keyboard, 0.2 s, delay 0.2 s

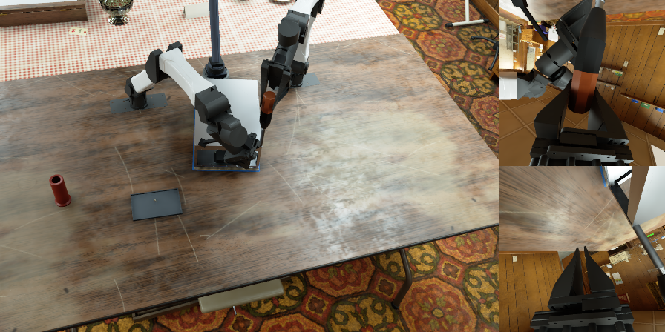R 96 1172 945, 67 74 -4, 26 -19 95, 10. L 143 1004 1035, -30 33 -89, 95 1 -32, 34. Camera 2071, 7 78 63, 100 -9 0

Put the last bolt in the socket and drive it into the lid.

L> a1 s1 x11
